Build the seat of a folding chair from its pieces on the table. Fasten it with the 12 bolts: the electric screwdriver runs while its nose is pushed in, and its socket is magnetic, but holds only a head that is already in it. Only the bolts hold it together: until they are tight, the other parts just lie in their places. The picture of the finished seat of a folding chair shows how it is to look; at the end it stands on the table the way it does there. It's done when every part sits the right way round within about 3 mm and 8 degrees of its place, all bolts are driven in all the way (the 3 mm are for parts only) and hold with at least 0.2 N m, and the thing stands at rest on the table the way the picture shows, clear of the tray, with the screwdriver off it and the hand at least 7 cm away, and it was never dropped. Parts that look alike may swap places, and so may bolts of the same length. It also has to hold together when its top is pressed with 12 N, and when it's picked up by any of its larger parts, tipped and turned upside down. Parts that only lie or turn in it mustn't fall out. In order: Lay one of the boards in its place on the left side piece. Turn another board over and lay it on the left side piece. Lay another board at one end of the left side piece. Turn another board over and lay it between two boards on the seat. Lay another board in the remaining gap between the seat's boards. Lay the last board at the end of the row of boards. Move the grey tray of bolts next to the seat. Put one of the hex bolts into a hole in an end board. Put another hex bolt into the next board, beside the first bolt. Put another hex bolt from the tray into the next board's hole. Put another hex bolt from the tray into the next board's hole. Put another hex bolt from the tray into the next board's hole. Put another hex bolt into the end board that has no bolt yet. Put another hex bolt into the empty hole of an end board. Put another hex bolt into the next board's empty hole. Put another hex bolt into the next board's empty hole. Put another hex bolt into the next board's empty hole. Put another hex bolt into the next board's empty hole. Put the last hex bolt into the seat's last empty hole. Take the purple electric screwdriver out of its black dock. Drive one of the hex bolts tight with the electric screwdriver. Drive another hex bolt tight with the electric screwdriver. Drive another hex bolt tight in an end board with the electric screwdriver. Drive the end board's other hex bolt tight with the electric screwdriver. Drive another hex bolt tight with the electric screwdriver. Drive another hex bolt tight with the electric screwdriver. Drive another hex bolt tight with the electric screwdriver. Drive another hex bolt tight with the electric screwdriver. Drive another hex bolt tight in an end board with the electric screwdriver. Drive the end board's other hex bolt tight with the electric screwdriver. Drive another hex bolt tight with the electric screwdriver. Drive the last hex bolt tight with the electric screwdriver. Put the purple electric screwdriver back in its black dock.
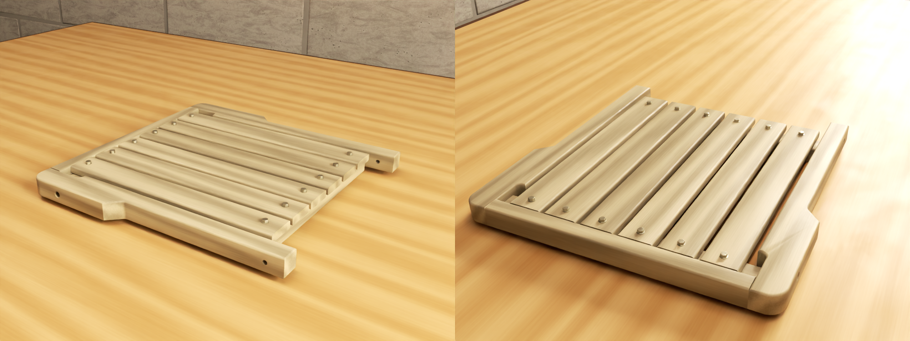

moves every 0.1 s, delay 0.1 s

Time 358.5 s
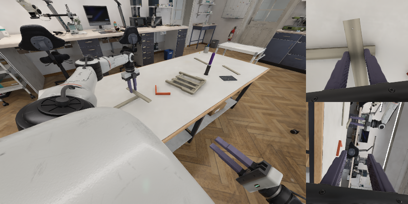C542 R565604301442500581501400501046e606553191 L460622418498600500568501574033e436546347 E555542

B555500499
B559500499
B563500499
L501500500 B566500499
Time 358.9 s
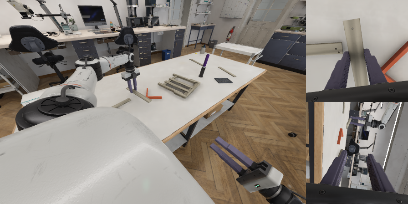C542 R565604301442500581501400501046e606553191 L460622418498600500568501574033e436546347 E555542

B568500498
R500500499 B569500498
R500500499 B571500499
B571500499
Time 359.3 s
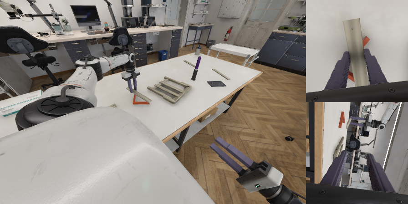C542 R565604301442500581501400501046e606553190 L460622418498600500568501574033e436546347 E555542

B571500499
R500500500 L500500500 B570500498
B569499498
B567499499
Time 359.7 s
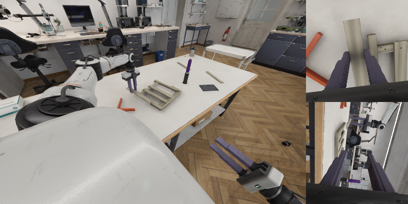C542 R565604300442500581501400501046e606553190 L460622418498600500568501574033e436546347 E555542

B565500499
R499500501 L499500500 B561500499
B557500499
L499499500 B553500499
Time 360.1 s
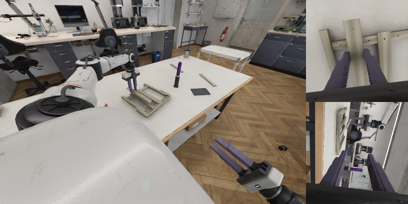C542 R565604301442500581501400501046e605553190 L460623418498600500568501574033e436546347 E555542

B549500499
B544500499
B538500499
B532500499
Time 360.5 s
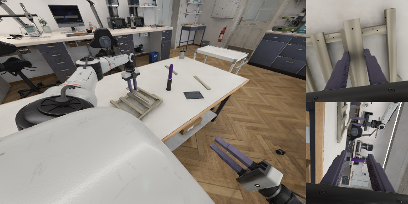C542 R565604301442500581501400501046e605553191 L460623418498600500568501574033e436546347 E555542

B526500500
L498500499 B519500500
B513500500
L499499499 B506500500
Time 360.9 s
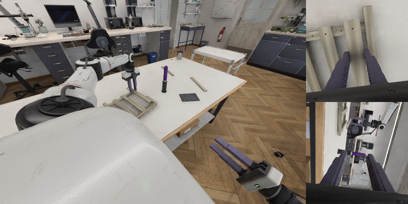C542 R565604301442500581501400501046e605553190 L460623418498600500568501574033e436546347 E555542

hold
hold
hold
hold
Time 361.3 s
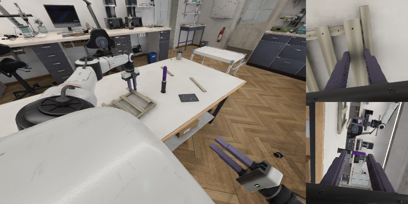C542 R565604301442500581501400501046e606553191 L460622418498600500568501574033e436546347 E555542

hold
hold
hold
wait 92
L500504500
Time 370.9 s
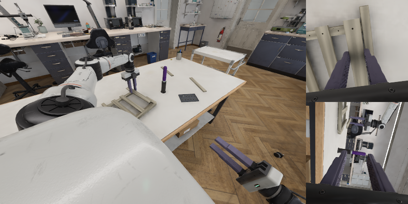C542 R565604301442500581501400501046e605553191 L460622418498600500568501574033e436546347 E555542

L500512499500499500500
L501517498
L501515499
L500511500
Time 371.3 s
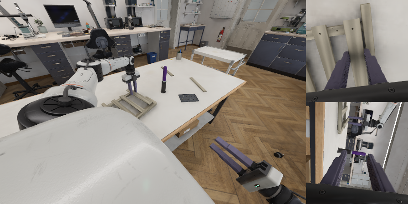C542 R565604301442500581501400501046e605553191 L460628417498600500567501574033e436547347 E555542

L500507500
L500505500
L500503500
L501502500
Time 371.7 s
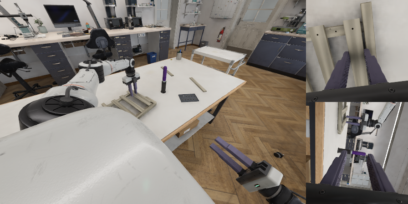C542 R565604301442500581501400501046e605553191 L460631417498600500567501574033e437548347 E555542

hold
L500500500
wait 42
L500500500500499500500
hold
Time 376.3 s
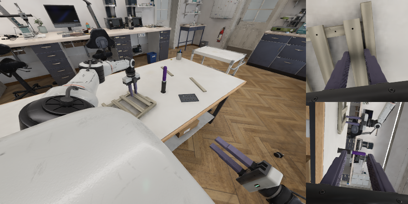C542 R565604301442500581501400501046e605553191 L460631417498600500567501574033e437549347 E555542

hold
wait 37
L500500499500500500514
L500500499500500500509
hold
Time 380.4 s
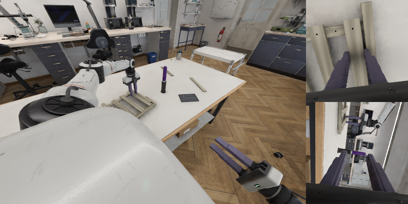C542 R565604301442500581501400501046e605553191 L460631417498600500566501575033e437548347 E555542

hold
hold
hold
hold
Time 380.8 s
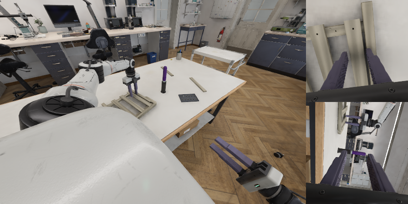C542 R565604301442500581501400501046e605553191 L460631417498600500566501575042e437548347 E555542

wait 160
L500499500
L500490500500499500500
L500479500500498500514
L501478499500490500500
L501484498500479500500
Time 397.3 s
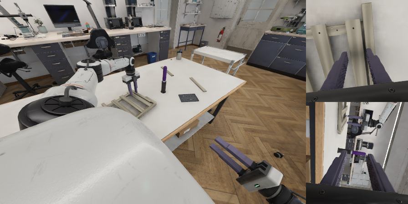C542 R565604301442500581501400501046e605553191 L460627417498600500565501576042e436547347 E555542

L501491497500473500500
L501496496500471500500
L501499496499470500500
L501501497499470499500
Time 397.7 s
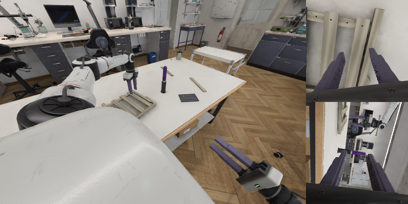C542 R565604301442500581501400501046e605553191 L461622416498600500533501594056e433545346 E555542

L502501497500470499500
L501500497500470500500
L502500497500471500500
L502501496500471500500
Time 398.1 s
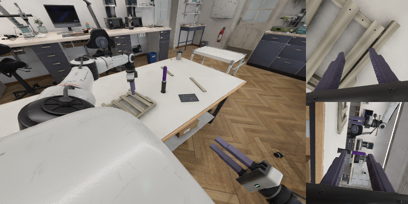C542 R565604301442500581501400501046e606553191 L461622415500600499487501599056e432545346 E555542

L501501496500472500500
L501500497500474500500
L501500498500480500500
L501500499500486500500
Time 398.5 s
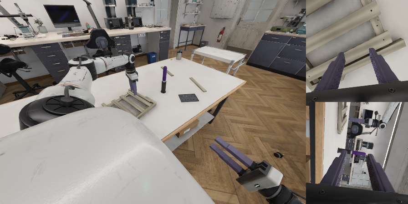C542 R565604301442500581501400501046e605553191 L462622413500600499447501585056e431545345 E555542

L501500499500490500500
L500500499499494500500
L500500499499496500500
hold
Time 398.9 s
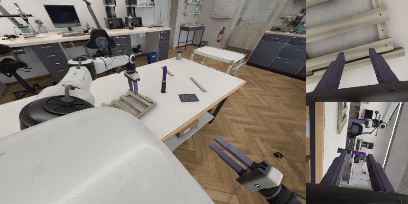C542 R565604301442500581501400501046e605553191 L462622413500600499434501575056e431545345 E555542

L500500500500499500500
hold
hold
hold
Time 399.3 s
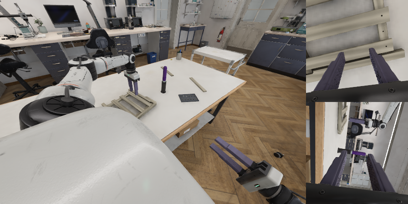C542 R565604301442500581501400501046e605553191 L462622413500600498432501573056e431545345 E555542

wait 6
B498500500
B493500500
B487500500
B481500501
B475500501
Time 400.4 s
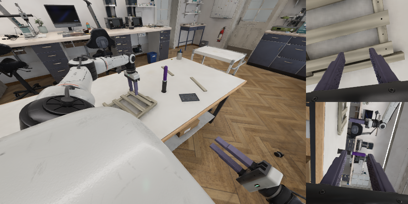C542 R565604301442500581501400501046e605553191 L462622413500600498432501573056e431545345 E555542

L499500500 B469500501
L500500500 B464500500
B459500501
L499499500 B454500501
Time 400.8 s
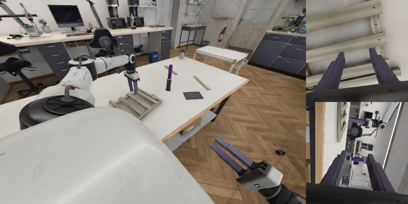C542 R565604301442500581501400501046e605553191 L462622413500600498432501573056e431545345 E555542

R499500500 B449500501
B445500501
L499500499 B442500501
B438500502
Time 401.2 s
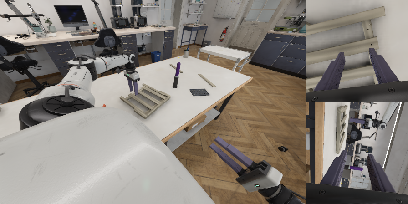C542 R565604301442500581501400501046e605553191 L462622413500600498432501573056e431545345 E555542

B435500502
R499499500 B433500502
B431500501
B430500501
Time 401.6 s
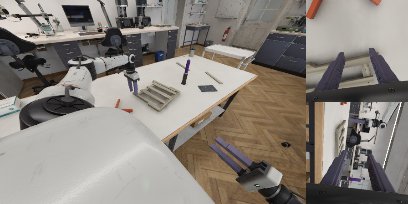C542 R565604301442500581501400501046e605553191 L461622413500600498432501573056e431545345 E555542

B429500502
B428500502
B428500501
B429499501
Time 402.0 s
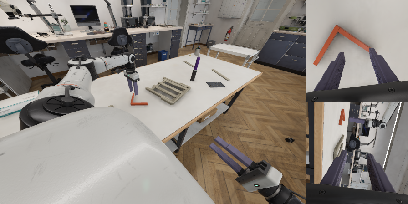C542 R565604301442500581501400501046e605553191 L461622413500600498432501573056e431545345 E555542

B430499502
B432500502
B434500502
B436500501
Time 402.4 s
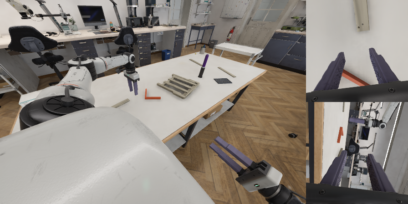C542 R565604301442500581501400501046e605553191 L462622413500600499432501573056e431545345 E555542

B439500501
B443500501
B448500501
B452500501
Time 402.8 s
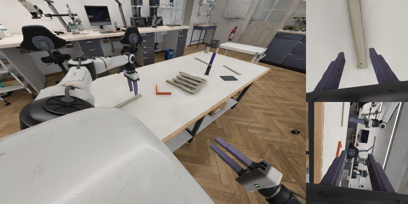C542 R565604301442500581501400501046e606553191 L462622413500600499432501573056e431545345 E555542

B456500501
B461500501
B467500501
B472500501
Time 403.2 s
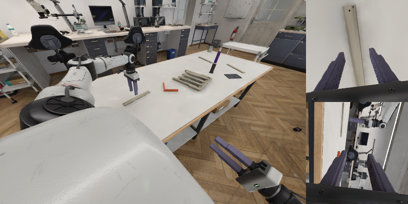C542 R565604301442500581501400501046e606553191 L462622413500600499432501573056e431545345 E555542

R501501500 B478500501
L501500500 B484500500
R501501500 L503501501 B490500500
L503501501500500500500
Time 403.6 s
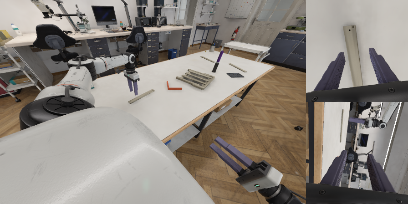C542 R565604301442500581501400501046e606553191 L462622413500600499432501573056e431545345 E555542

R501500500
hold
hold
hold
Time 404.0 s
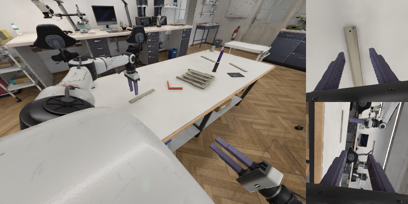C542 R565604301442500581501400501046e605553191 L462622413500600499432501573056e431545345 E555542

hold
hold
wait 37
L502504500500500500496
L506513501500501500500
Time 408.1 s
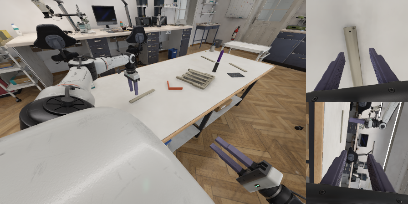C542 R565604301442500581501400501046e605553191 L462623413500600499432501573056e431545345 E555542

L510521501
L512525501500501500500
L509523501500501500500
L505518501
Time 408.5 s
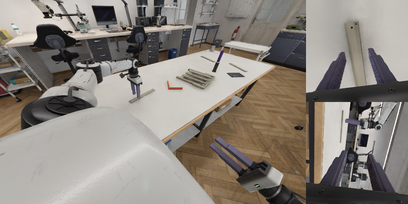C542 R565604301442500581501400501046e605553191 L466632413500600498433501574052e435548346 E555542

L503512501
L501509500
L501506500
L500504500
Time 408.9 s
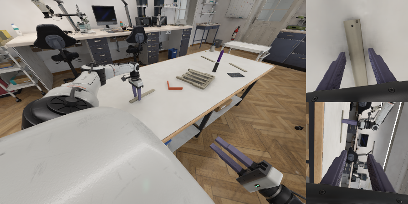C542 R565604301442500581501400501046e605553191 L467637413500600498433501575052e438551347 E555542

L500502500
L500501501
L500500501500500500460
L500500500500501500460
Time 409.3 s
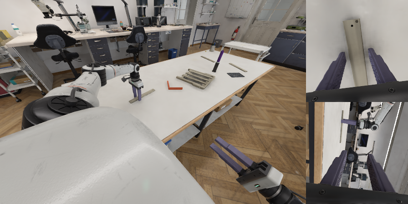C542 R565604301442500581501400501046e605553191 L467638413500600498433501575052e439552347 E555542

L500500500500500500460
L500500500500500500460
L500500500500500500490
L500500500500500500490
